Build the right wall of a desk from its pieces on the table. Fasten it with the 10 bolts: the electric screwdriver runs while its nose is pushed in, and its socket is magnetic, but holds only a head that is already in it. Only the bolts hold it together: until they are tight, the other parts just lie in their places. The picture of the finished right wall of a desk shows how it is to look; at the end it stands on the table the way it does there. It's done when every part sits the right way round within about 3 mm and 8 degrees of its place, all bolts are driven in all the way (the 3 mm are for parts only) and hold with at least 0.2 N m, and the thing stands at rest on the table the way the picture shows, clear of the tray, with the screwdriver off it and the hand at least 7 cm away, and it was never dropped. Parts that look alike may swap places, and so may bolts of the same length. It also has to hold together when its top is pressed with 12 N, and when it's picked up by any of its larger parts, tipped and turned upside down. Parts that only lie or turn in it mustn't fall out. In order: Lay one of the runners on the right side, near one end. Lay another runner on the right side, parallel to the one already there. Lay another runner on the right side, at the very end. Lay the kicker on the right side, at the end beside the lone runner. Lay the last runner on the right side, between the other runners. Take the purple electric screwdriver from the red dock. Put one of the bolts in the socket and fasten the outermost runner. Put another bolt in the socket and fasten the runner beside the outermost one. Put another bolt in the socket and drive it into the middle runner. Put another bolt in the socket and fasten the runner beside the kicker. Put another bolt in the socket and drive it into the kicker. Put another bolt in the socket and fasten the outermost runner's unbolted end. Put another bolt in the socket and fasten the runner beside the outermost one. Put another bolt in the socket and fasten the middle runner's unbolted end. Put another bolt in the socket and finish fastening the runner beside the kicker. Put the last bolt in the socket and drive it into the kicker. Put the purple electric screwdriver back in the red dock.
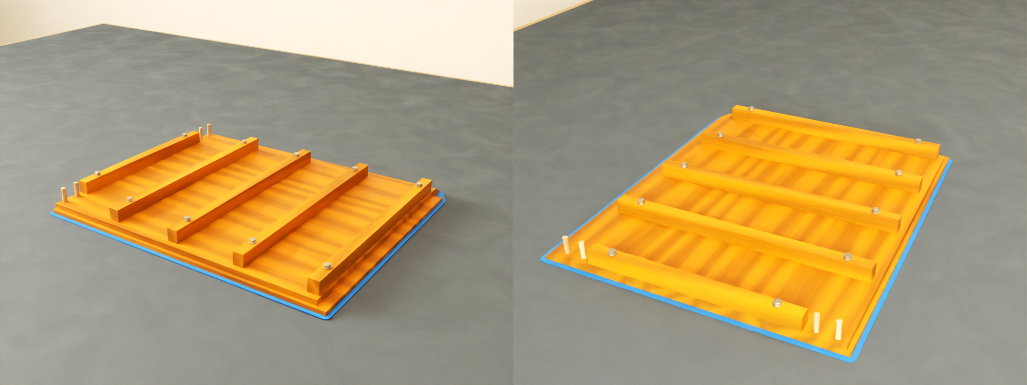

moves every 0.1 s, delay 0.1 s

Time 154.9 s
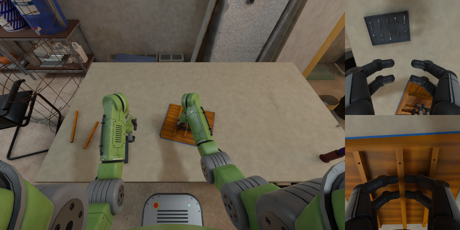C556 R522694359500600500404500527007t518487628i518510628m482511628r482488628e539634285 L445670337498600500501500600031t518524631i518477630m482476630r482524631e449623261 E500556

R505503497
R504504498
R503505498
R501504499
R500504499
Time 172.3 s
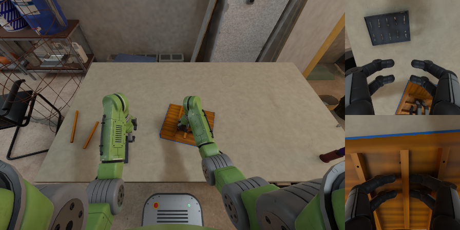C556 R524698358500600500404500528028t518478631i518522631m482521631r482478630e540635283 L445670337498600500501500600031t518524631i518477630m482476630r482524631e449623261 E500556

R497496496500499500500
R495497494500498500500t500499500r500499500
R495498493
R496499495
R498500497
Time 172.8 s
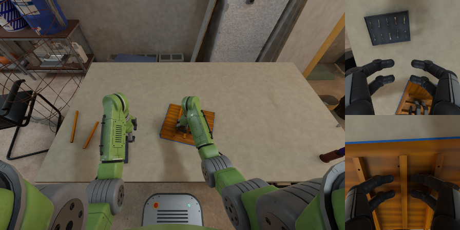C556 R522696356500600500404500526032t518476631i518524631m482524630r482476631e540635282 L445670337498600500501500600031t518524631i518477630m482476630r482524631e449623261 E500556

hold
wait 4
Rt500501500i500499500m500499501r500501500
R500501499
R500502499m500499500
R500503500
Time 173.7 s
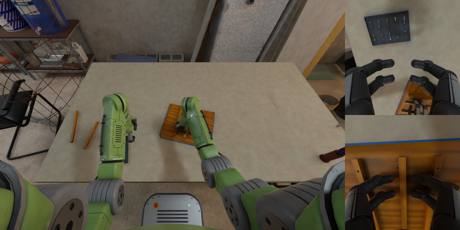C556 R522697356500600500404500526031t518477631i518523631m482524631r482477631e539636282 L445670337498600500501500600031t518524631i518477630m482476630r482524631e449623261 E500556

R500502500
R500501499
Rt500502500i500498500m500498500r500502500
Rt500504500i500495500m500495500r500505500
R501501499t500504500i500495500r500505500
Rt500504500i500495500m500495500r500505500
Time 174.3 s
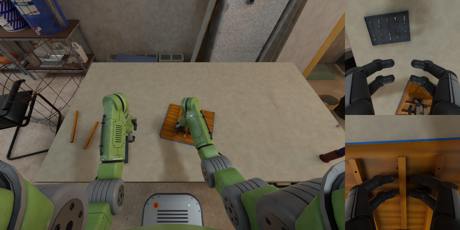C556 R522698356500600500404500526027t518479631i518522631m482522630r482478631e539636282 L445670337498600500501500600031t518524631i518477630m482476630r482524631e449623261 E500556

R501500499i500495500m500495500r500505500
Rt500503500i500495500m500495500r500505500
R500500499t500503500i500495500m500495500r500505500
Rt500503500i500495500m500499500r500505500
Rt500504500i500495500m500501500r500505500
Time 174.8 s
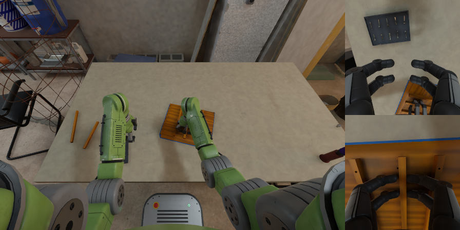C556 R522698356500600500404500526015t518484631i518514631m482515631r482486630e539636282 L445670338498600500501500600031t518524631i518477630m482476630r482524631e449623261 E500556

Rt500504500i500500499m500501500r500499500
Rt500504500r500499500
Rt500500499i500498499m500499499r500501499
Rt500501498i500493497m500494497r500506497
Rt500504497i500489495m500491495r500510495
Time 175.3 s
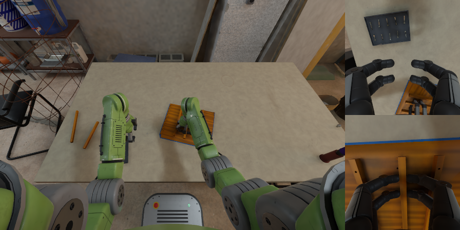C556 R522698356500600500404500526011t518488631i518514631m482516631r482487631e539636282 L445670338498600500501500600031t518524631i518477630m482476630r482524631e449623261 E500556

Rt500506497i500488495m500490496r500511495
Ri500489495
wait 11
Rr500510494
hold
hold
Rm500492496
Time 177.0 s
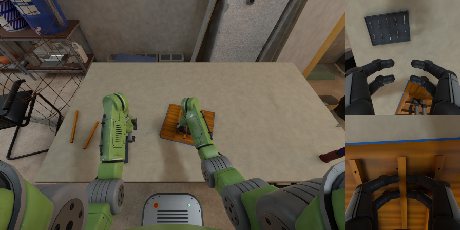C556 R522698356500600500404500527008t518488630i518512630m482513630r482489630e540636282 L445670337498600500501500600031t518524631i518477630m482476630r482524631e449623261 E500556

hold
hold
hold
hold
hold
Rt500504497
hold
hold
hold
hold
hold
Rt500504498
hold
hold
hold
hold
hold
hold
hold
hold
hold
hold
hold
Rr500511494
hold
hold
hold
hold
hold
hold
hold
hold
hold
Rr500511493
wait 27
Rt500504499
hold
hold
Rm500492497
hold
Rt500504498
hold
hold
hold
hold
hold
hold
hold
R501498499
R501496499
R501493499
R501490499i500488494
R501488499i500489494m500492496
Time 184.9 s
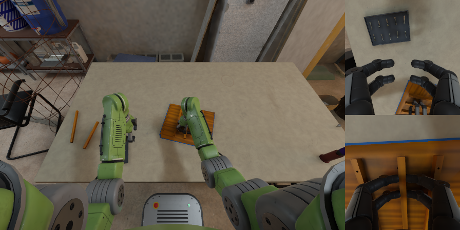C556 R522697356500600500404500527008t518488630i518512631m482513630r482489630e540636281 L445670337498600500501500600031t518524631i518477630m482476630r482524631e449623261 E500556

R500487498
hold
hold
hold
hold
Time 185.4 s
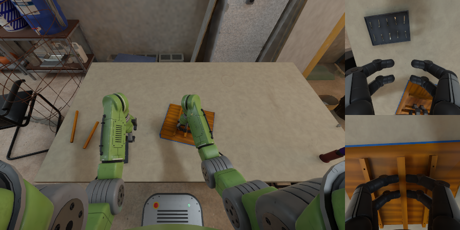C556 R522692356500600500404500526008t518488630i518512631m482513630r482489630e540635281 L445670337498600500501500600031t518524631i518477630m482476630r482524631e449623261 E500556

hold
hold
hold
hold
hold
hold
hold
hold
hold
hold
hold
Rt500504497
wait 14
Rt500504498
hold
hold
hold
hold
hold
hold
hold
hold
hold
hold
hold
hold
hold
R500493500 L504500500505500500500
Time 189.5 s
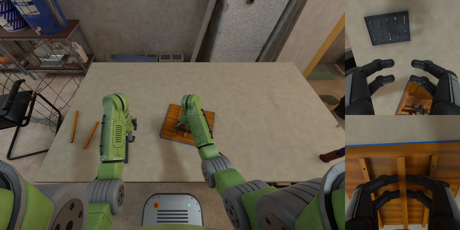C556 R522693356500600500404500526008t518488630i518512630m482513630r482489630e539635281 L445670337498600500501500600031t518524631i518477630m482476630r482524631e449623261 E500556

R500485500 L510501501512500500500
R499479500500492501500 L516501502518500500500
R497477499498481501500 L519501502521500500500
R495480499497472501500 L520501502523500500500
R494486500497468501500 L520502502523500500500
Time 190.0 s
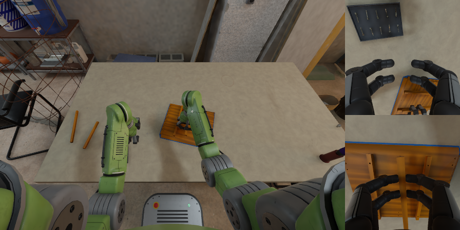C556 R521685356499600499401499514008t518488630i518512630m482513630r482489630e539633283 L450670339498598522501478598031t518524631i518477630m482476630r482524631e450629250 E500556

R494491500497466501500 L520502503523500500500
R494492500496466501500 L520502503523500500500
R494493500496466502500 L520502503523500499500
R495494500497467503500 L520502503523500499500
R495495499497467503500 L520502504524500500500
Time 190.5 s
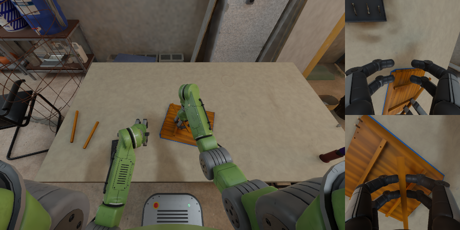C556 R518680357499600492410495456008t518488630i518512630m482513630r482489630e537628288 L460671342497581558501442581031t518524631i518477630m482476630r482524630e446635231 E500556

R495495499497466503500 L521502504524500500500
R495495500497466504500m500492495 L521502504523500500500
R495495500497467504500 L520503504523501500500
R495495500497467504500 L520503504523501500500
R495494499497467505500 L521503504523501500500
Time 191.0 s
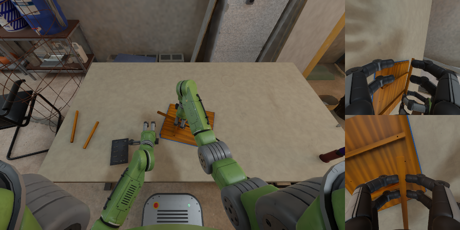C556 R515678358499599485452487413008t518488630i518512630m482514630r482489630e536624292 L471671345497552585501414552031t518524631i518477630m482476630r482524630e437637222 E500556

R496495499498470505500 L520502504522501500500
R496496499498475504500 L518502503520500499500
R498497499499484503500 L513500502514500499500
R500498499499493502500 L507499501
L501499500502500500500
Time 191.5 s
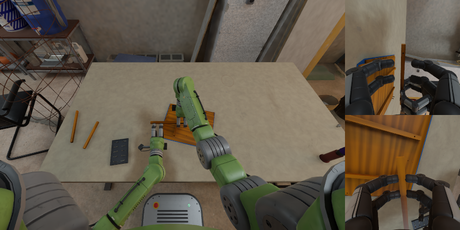C556 R512676358500598481499481402008t518488630i518512630m482514630r482489630e534619294 L480671348498519598501402520031t518524631i518477630m482476630r482524630e434641227 E500556

R500499499
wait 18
Rm500492496
hold
L501500500
L505501505
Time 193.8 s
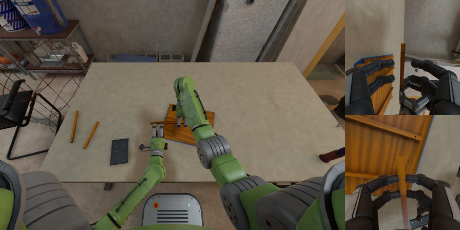C556 R512676358499598481500481402008t518488630i518512630m482514630r482489630e534619294 L480671348498518598501402518031t518524631i518477630m482476630r482524630e434641228 E500556

L510502511
L512503518
L512504521
L507503520
L503502516
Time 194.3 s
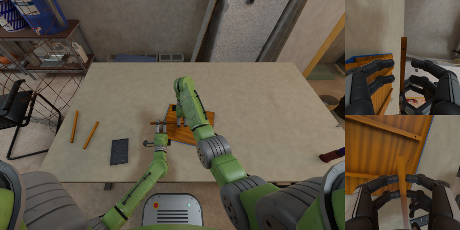C556 R512676358499598481500481402008t518488630i518512630m482514630r482489630e534619294 L485672355498518598501402518031t518524631i518477630m482476630r482524630e440643234 E500556

L500501509
hold
hold
hold
hold
hold
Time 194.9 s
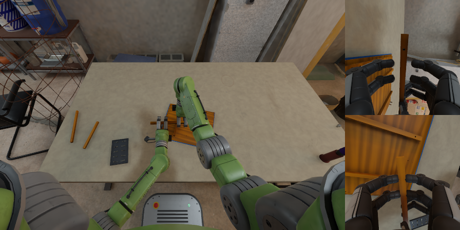C556 R512676358499598481500481402008t518488630i518512630m482514630r482489630e534619294 L485673360498518598501402518031t518524631i518477630m482476630r482524630e442644237 E500556

hold
Lt500493500i500504500m500504500r500495500
hold
Li500504500m500504500r500495500
Li500504501m500504501r500496500
Lt500502500i500501500m500501500r500498500
Lt500499498i500505498m500505498r500495498
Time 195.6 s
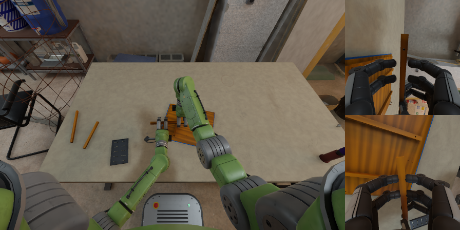C556 R512676358499598481500481402008t518488630i518512630m482514630r482489630e534619294 L485673360498518598501402518020t518517631i518481630m482480630r482518630e442644237 E500556

Lt500496497i500509496m500509496r500491496
Lt500494497i500510495m500510495r500490495
Lt500495498i500508497m500508497r500492497
Lt500503502i500495503m500495503r500506503
Lt500503502i500498503m500498503r500501502
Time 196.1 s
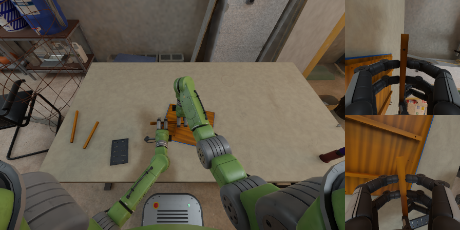C556 R512676358499598480500480402008t518488630i518512630m482514630r482489630e534619294 L485673360498518598501402518008t518513628i518489627m482488627r482511628e442644237 E500556

Lt500500501i500503500m500503500r500496499
Lt500494498i500509496m500509496r500490496
Lt500493497i500510495m500510495r500490495
Lt500495498i500508496m500508496r500491496
hold
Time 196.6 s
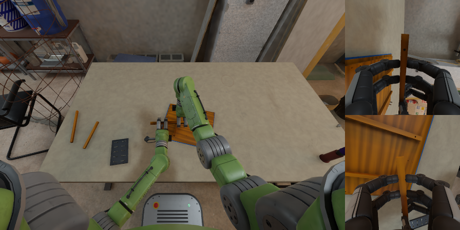C556 R512676358499598481500481402008t518487630i518512630m482514630r482489630e534619294 L485673360498518598501402518006t518512629i518490629m482489629r482511629e442644237 E500556

hold
Lr500491496
hold
hold
hold
hold
hold
Rr500510494
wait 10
Li500507497r500491495
hold
hold
hold
Ri500491495m500493497r500509495
Rt500502499i500496498m500497499r500504498
Rt500499500i500501500m500501500r500499500
hold
Rt500498500i500502500m500502500r500498500
Rt500498500i500502500m500502500r500498500
Rt500495500i500505500m500504500r500495500
Rt500491500i500510500m500509500r500489500
Rm500507500
hold
